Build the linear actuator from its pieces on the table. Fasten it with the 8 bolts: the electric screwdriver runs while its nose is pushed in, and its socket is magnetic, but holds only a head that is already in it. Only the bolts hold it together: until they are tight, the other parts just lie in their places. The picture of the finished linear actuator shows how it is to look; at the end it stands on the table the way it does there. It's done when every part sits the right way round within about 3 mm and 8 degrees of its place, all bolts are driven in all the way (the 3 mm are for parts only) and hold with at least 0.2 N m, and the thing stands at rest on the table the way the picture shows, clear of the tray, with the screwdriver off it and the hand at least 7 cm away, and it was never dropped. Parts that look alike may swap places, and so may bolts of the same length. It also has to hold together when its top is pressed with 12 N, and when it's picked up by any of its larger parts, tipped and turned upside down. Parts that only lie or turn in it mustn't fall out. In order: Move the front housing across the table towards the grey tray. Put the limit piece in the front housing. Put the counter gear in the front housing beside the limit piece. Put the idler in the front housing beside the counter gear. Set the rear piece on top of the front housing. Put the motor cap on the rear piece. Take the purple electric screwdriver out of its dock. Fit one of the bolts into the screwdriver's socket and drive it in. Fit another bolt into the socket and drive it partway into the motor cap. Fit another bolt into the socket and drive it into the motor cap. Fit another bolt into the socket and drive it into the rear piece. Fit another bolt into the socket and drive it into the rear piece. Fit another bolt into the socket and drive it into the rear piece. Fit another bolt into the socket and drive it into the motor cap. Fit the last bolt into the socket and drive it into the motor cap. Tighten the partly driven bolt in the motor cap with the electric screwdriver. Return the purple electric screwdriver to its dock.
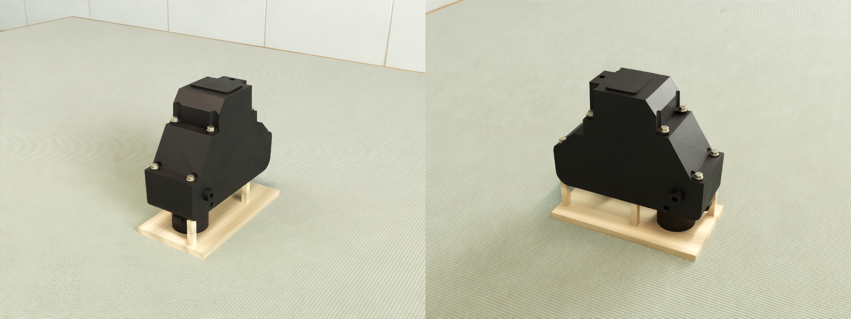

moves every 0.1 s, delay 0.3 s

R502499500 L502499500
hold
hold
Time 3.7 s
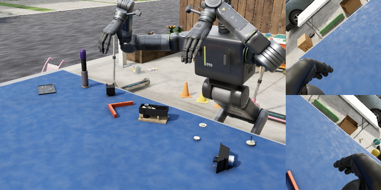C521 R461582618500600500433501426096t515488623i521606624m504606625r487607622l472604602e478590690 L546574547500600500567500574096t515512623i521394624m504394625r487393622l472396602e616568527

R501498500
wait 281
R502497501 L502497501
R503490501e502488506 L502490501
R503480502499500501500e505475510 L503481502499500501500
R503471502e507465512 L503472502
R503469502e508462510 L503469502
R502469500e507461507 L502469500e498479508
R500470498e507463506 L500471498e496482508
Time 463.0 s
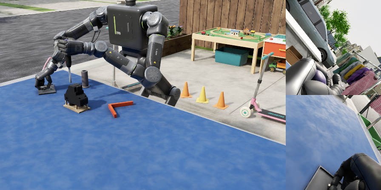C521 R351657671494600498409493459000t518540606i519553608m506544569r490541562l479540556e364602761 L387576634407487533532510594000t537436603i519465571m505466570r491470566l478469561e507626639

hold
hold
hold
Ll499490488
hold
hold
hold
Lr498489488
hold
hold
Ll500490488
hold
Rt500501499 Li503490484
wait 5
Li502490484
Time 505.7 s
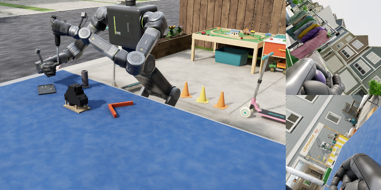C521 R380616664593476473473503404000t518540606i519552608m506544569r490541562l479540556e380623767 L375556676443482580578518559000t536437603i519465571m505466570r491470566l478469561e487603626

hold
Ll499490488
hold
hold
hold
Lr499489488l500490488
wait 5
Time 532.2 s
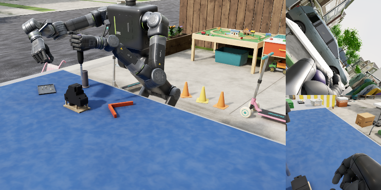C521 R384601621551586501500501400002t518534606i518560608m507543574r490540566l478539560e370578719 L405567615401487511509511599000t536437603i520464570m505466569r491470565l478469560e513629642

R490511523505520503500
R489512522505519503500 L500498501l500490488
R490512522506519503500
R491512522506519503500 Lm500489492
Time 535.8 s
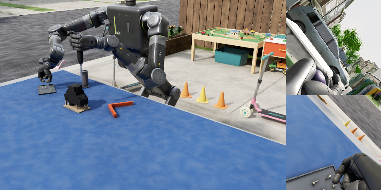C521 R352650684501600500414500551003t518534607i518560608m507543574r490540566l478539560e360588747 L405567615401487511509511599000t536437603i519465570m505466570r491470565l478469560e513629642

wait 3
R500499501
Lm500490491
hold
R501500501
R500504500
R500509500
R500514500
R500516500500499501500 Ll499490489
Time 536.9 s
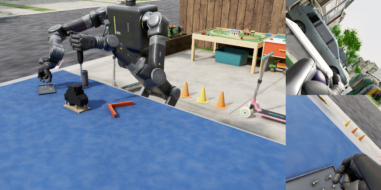C521 R352650684501600500414501551003t518534607i518560608m507543574r490540566l478539560e360588747 L405567615401487511509511599000t536437603i520464570m505466569r491470565l478469560e513628642

R501515500e502503497
R501510499500496500500
R502504499500490500500 Li502490485l500490489
R502500498500484500500
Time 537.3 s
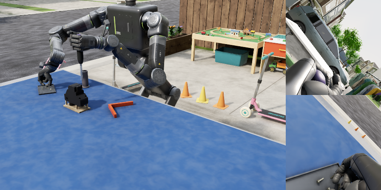C521 R351656684500600500414500550003t518534607i518560608m507543574r490540566l478539560e361590746 L405567615401487511509511599000t536437603i520465570m505466569r491470565l478469560e513628642

R503499498499481500500
R503499497499480500500
R503499498500480500500 Lr499489490
R503499498500480500500 Lm500489492
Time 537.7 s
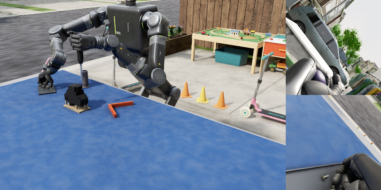C521 R352659683500600500407500537003t518534607i518560608m507543574r490540566l478539560e361590747 L405567615401487511509511599000t536437603i520464570m505466569r491470565l478469560e513628642

R503499499500480500500
R504499499499480500500e495492513
R505499499499480500500 Ll500490488
R505499499500480500500
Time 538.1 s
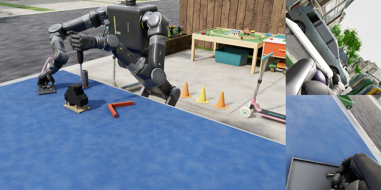C521 R353659682500600500400500510003t518534607i518560608m507543574r490540566l478539560e359588752 L405567615401487511509511599000t536437603i520464570m505466570r491469565l478469561e513628642

R504499499500480500500
R504499499500480500500
R504498499500480500500
R504498500499480500500
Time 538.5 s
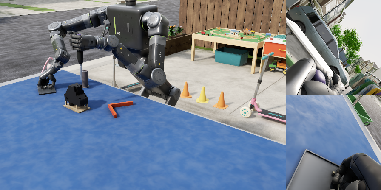C521 R354659681500600500402500482003t518534607i518560608m507543574r490540566l478539560e357586757 L405567615401487511509511599000t536437603i520464570m506466570r491469565l478469561e513629641

R504498500499480500500e498491514
R504498501500481500500
R504496500500484500500 Ll499491488
R503495501500490500500t500501500i500499500
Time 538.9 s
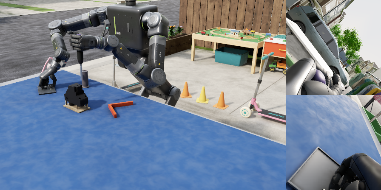C521 R356659681500600500410500456003t518534607i518560608m507543574r490540566l478539560e357584763 L405567615401487511509511599000t536437603i520464570m506466570r491469565l478469561e513629641

R502490501499500500500t500503499i500498499m500500499r500500499l501500499
R501488501499509500500t500506497i500496498m500500497r500500497l501500497
R501489501500515500500t501507497i501495498 Li503490485
R501492502500519500500i501496498m500500497r500500497l501500497 Lr499489489l500491488
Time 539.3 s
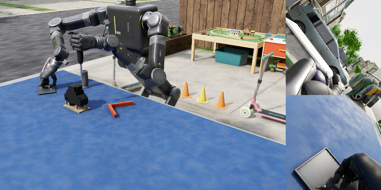C521 R357657681500600500420500440002t518535607i518560608m507543574r490540566l478539560e356581767 L405567615401487511509511599000t536437603i520464570m506466570r491469565l478469561e513628642

R501493502500520500500m500500497r500500497l501500497e500502486
R501494503500520500500i500498500m500500497r500500497 Li502490485m500490491
R500494502500520500500t499495503i499502503m500500503r500500502l500500502
R500494502501521500500m499500505l500499503 Ll500491487
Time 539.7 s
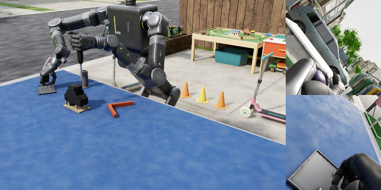C521 R357654681500600500409500458000t518541604i519555605m507543571r490540562l479539556e356581765 L405567615401487511509511599000t536437603i520464570m506466570r491469565l478469561e513628642

R500494502501520500500
R501495502500517500500i500501500m500500502r500500502l500500502
R501496502500513500500r500500502
R501497501500508500500 Ll500491488
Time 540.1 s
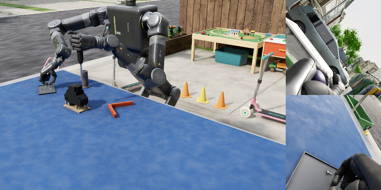C521 R356652682500600500401500485000t518538606i518557608m506543573r490540563l479539558e357583759 L405567615401487511509511599000t536437603i520465570m506466569r491470565l478469560e513629641

Rr500501501l500500501
hold
hold
Lm500489492
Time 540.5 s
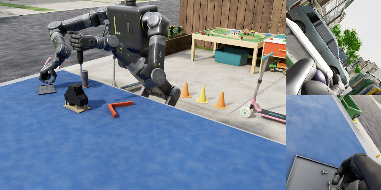C521 R356651682500600500400500501000t518536607i519557608m507543574r490540565l479539559e357584756 L405567615401487511509511599000t536437603i520465570m506466569r491470565l478469560e513629642

Lr498489490
Li501490485l500491489
hold
Lm499489492
hold
Lr499489490
hold
Li502490485
Ll501491489
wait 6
Lm500490491
Ll500491489
hold
R500500501500503500500
R500500501500506500500e501499493
R500501501500511500500
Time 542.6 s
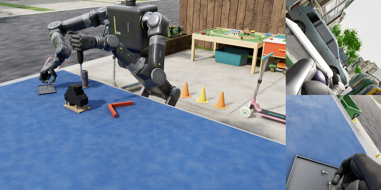C521 R356651682500600500400500501000t518536607i519557608m507543574r490540566l479539560e357584756 L405567615401487511509511599000t536437603i520464570m505466569r491469565l478469560e513629642

R499501501500516501500
R498503502500519500500
R498503502501520500500
R498503502500520500500
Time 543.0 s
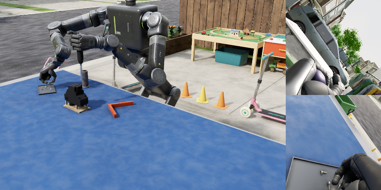C521 R356651682500600499401500511000t518536607i519557608m507543574r490540566l479539560e358584754 L405567615401487511509511599000t536437603i520464570m505466569r491469565l478469560e513628642

R500504502500520500500
R499503502500520500500
R499503502500520500500e505505486 Lm500489492
R499503501500520501500
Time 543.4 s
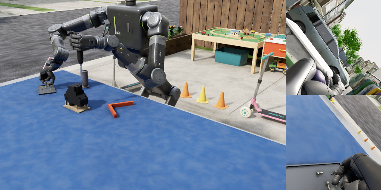C521 R355653683500600500407500538000t518536607i519557608m507543574r490540566l479539560e359588749 L405567615401487511509511599000t536437603i520464570m505466569r491469565l478469560e513629642

R499502501500520501500
R499503501500519500500
R498503502500519500500
R499505502500517500500
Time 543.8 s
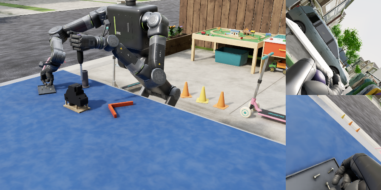C521 R354655683500600500422500562000t518536607i519557608m507543574r490540566l479539560e362590744 L405567615401487511509511599000t536437603i520464570m506466570r491469565l478469560e513629642

R499506501500513500500
R500506501500507500500
R500506501
R501504501
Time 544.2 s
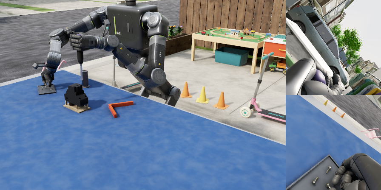C521 R354657684500600500439500579000t518536607i519557608m507543574r490540566l479539560e364594740 L405567615401487511509511599000t536437603i520464570m506466570r491469565l478469560e513629642

hold
hold
hold
hold
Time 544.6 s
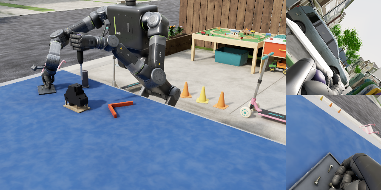C521 R353659684500600500443500582000t518536607i519557608m507543574r490540566l479539560e365595739 L405567615401487511509511599000t536437603i520464570m506466570r491469565l478469560e513629642

hold
hold
Lm500490491
R501500501
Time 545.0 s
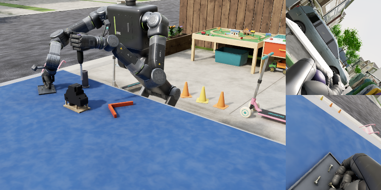C521 R353659684500600500442500582000t518536607i519557608m507543574r490540566l479539560e365595739 L405567615401487511509511599000t536437603i520464570m506466570r491469565l478469560e513629642

hold
Ll499491490
R501500500
hold
R501501500t500505500i500495500 Ll500491489
hold
Lr499489489
Rt500499499i500500501
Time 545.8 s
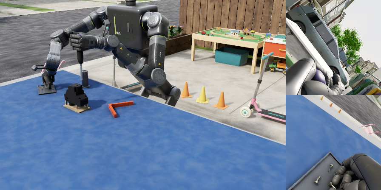C521 R354660684500600500442500582000t518537607i519557608m507543574r490540566l479539560e365595739 L405567615401487511509511599000t536437603i520464570m506466569r491469565l478469561e513629642

Rt500501498i500498499r500500499l500500499
R501500501t501504497i501496497m500500497r500500497l500500497 Ll500491488
Rl501500497
R501500501t501505498i501495498m500500497r500500497 Lm499489492
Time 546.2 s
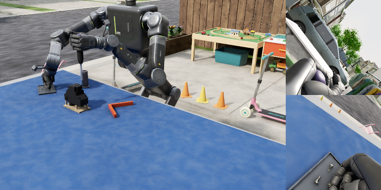C521 R353660684500600500442500582000t517540607i519554608m507543574r490540566l479539560e365595739 L405567615401487511509511599000t536437603i520464570m506466569r491469565l478469561e513629642

Rm500500497r500500497l501501497
R500501501m500500497
Rm500500497r500500497l500500498
Ri501495497m500500497r500500497l500500498
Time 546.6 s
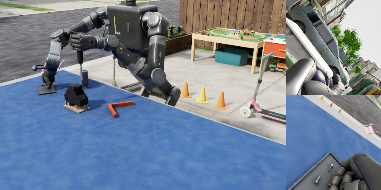C521 R354660684500600500442500582000t518540605i519553607m507543571r490540563l479539557e365595739 L405567615401487511509511599000t536437603i520464570m506466569r491470565l478469561e513629642

Rm500500497l500500498
Rm500500497r500501498l500501498
hold
Rm500501498r499501499l500501499e508516502
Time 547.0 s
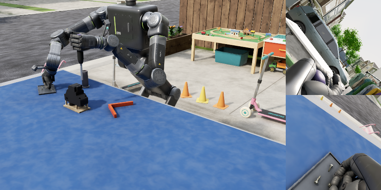C521 R354660684500600500442500582000t518540606i519553607m507543567r490540559l479539554e365595739 L405567615401487511509511599000t536437603i520464570m505466570r491469565l478469561e513629642

R500500500t500503498i500496498r499501499l500501499
R501497501t500502499i500497499m500501499 Lr499489490
R500495501i500498499m500501500r500501500e497495500 Lm500490492l500491487
R500493501t500502500m500500501l500500501
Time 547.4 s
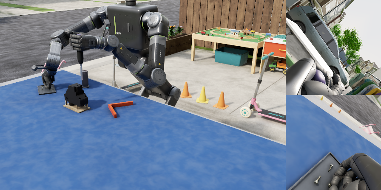C521 R353660684500600500442500582000t518540605i519553607m507544564r490541557l479541552e366597739 L405567615401487511509511599000t536437603i520464570m505466570r491469565l478469561e513628642

R500493501t500501500i500499499m500500502r500500502l500500502
R501493501m500499503l501499502e497493499
R501494500m500500503r500500502l501499502
R500496500m500500503r500500502
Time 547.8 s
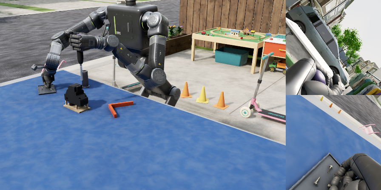C521 R353658684500600500442500582000t518540606i519553607m507545563r490542557l478541551e366598740 L405567615401487511509511599000t536437603i520464570m505466570r491469565l478469560e513629642

Rl500500501
Rl500500501
Rm500500501 Ll501491488
Rr500499501
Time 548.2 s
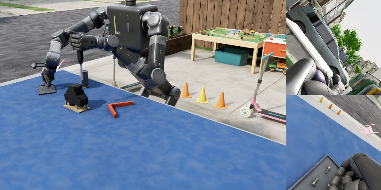C521 R353657684500600500442500582000t518540606i519553607m507544567r490542560l479540554e365596740 L405567615401487511509511599000t536437603i520464570m505466570r491469565l478469560e513628642

Rl500500501
hold
Rm500500501
Lr498489490
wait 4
Ll500491489
hold
Lm500490492
hold
Li503490485
hold
Lr499489490
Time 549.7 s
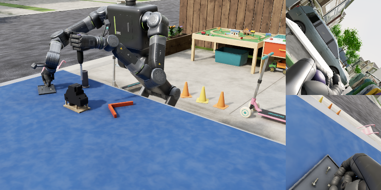C521 R353657684500600500442500582000t518540606i519553607m507544569r490541561l478540556e365596740 L405567615401487511509511599000t536437603i520464570m506466570r491469565l478469560e513628642

Li502490485
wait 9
Lr499489489
Li501490485
hold
hold
hold
hold
hold
hold
hold
R501498501
R501495501e498495499
R501491501 L501497500r499489490
R501485501e493485499 L501496500
R501479501499499499500e491479500 L501496500
R502477500497498499500e489476504 L501496501
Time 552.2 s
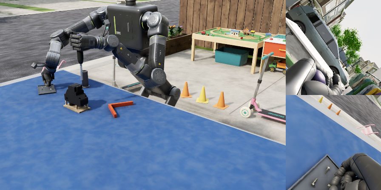C521 R353656684500600500442500582000t518540606i519553607m507544569r490541561l478540556e365595740 L405567615401487511509511599000t536437603i519464570m506466570r491470565l478469560e513628642

R504479500494496498500e490478509 L501496501i502490485
R504485500492494498500 L501495501
R504488499491493498500 L500494501
R504492499491492497500 L500494501
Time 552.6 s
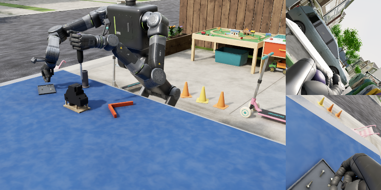C521 R354649684501600497441503581000t518540606i519553607m507544569r490541561l478540556e362588740 L405566615401487511509511599000t536437603i519464570m506466570r491469565l478469560e513628641

R504492498490492497500 L500493502
R504493498489492497500 L500492502
R504494498489491497500 L500492503500501500500
R504494499489491497500e495495521 L499492504e497497496
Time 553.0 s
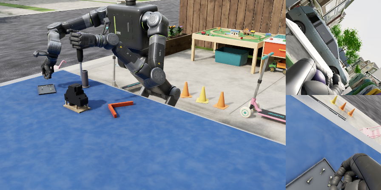C521 R355644683505599485433514573000t518540606i519553607m507544569r490541561l478540556e359584746 L405564615401487511509511599000t536437603i520464570m506466570r491469565l478469560e512627640

R504493498489491497500 L499492505501501501500r498489490
R504493498489492497500 L498492507501501502500
R504494498489492497500e499504522 L497493508501502502500e495500500
R504495498489491498500 L496494509500502502500
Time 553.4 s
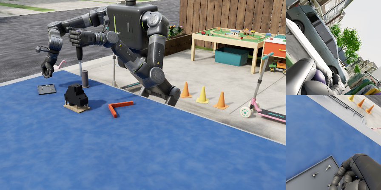C521 R357642681511595472426527562000t518540606i519553607m507544569r490541561l478540556e357583755 L404562616402487512510511599000t536437603i520464570m506466570r491469565l478469560e511626639

R504495498489491498500 L496494509501502502500
R504494498489492497500 L496494510501502502500
R504494499489492497500 L497493510501503502500
R504494499489492497500 L497493510501503502500
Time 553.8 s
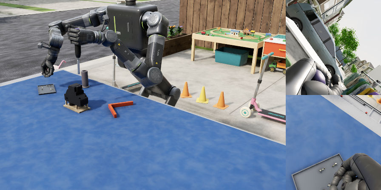C521 R359640680519590460421538548000t518540606i519553607m507544569r490541561l478540556e357583763 L403560619402483514512510599000t536437603i520464570m506466570r491469565l478469560e508627640

R504494498489492498500 L497494510501503502500
R504495498490492497500 L497494510501502502500
R504495498490492497500 L497494510501502502500e494501503
R504494498490492497500 L496494510501502502500r499489489
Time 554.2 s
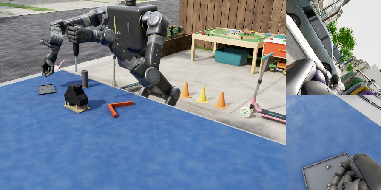C521 R360638679527582449418547532000t518540606i519553607m507544569r490541561l478540556e357583771 L401557623404479517515509598000t536437603i520464570m506466570r491469565l478469560e505627642

R504495498490492498500t499500500 L497494510501503503500
R504495498490492498500 L497494510501503503500i502490486l500491490
R505495498490492498500 L497495509501502502500
R504495498490493497500 L497494508501502502500
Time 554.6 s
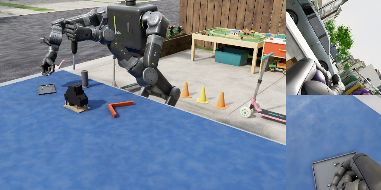C521 R362636677536573442417554516000t518540606i519553607m507544569r490541561l478540556e358582778 L399555627405476520518508598000t536437603i520464570m506466570r491469565l478469560e502628644

R504495498490493497500 L497494509501502502500l500491489
R504495498491493498500 L497494509500502502500r499489490e495499499
R504495498491493498500 L497494509500502502500e497498496
R504495498491494498500 L498494508501502502500e498497495
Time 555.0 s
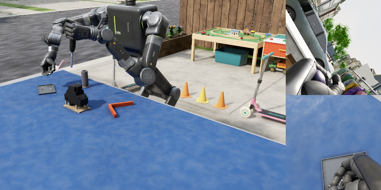C521 R363634676545564437418557500000t517540606i519553607m507544569r490541561l478540556e359582784 L397554630407472522521507597000t536437603i520464570m506466570r491469565l478469561e499629646

R504495497491494498500 L498494508501502502500e497496496
R504495497492494498500 L498494508501502502500e497496496
R504496498493494498500 L498494507501502502500e498496495
R504497498493494498500t500501500 L498495507501502501500l500492488
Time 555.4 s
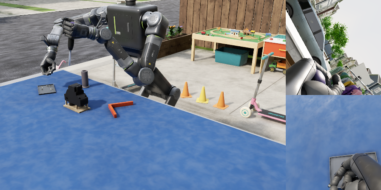C521 R365632675552554434420559485000t517540606i519553607m507544569r490541561l478540556e360582788 L396552634408469524524507597000t536437603i520464570m506466570r491469565l478469561e498628646

R504497498492494498500 L498495507500502501500i502490485e498497495
R503496498492494498500 L499495507500502502500e498498497
R503496498493494498500 L499495507
R504496497493494499500 L499495507501502501500
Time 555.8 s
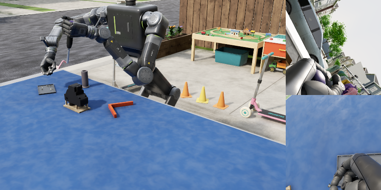C521 R366631674559546434424559472000t517540606i519553607m507544569r490541561l478540556e361582790 L394550637410466526526506596000t536437603i520464570m506466570r491469565l478469561e497627645

R504496497493495499500 L498495507501502501500
R504496497493495498500 L498495507501502502500
R504495497493495498500 L498495507m499490491
R504496497493494498500 L498495507500501502500
